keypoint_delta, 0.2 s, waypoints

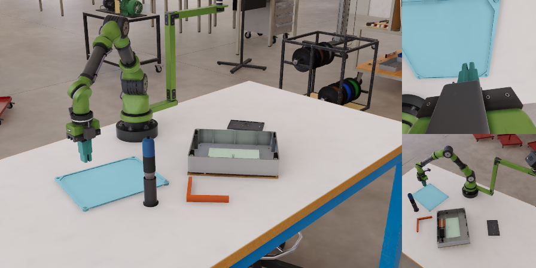R -367 698 1456, 0 100 0, -73 0 -69, 5. Camera 803, 0 39 92, 100 0 0

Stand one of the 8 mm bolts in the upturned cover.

R450501514497500495500500506
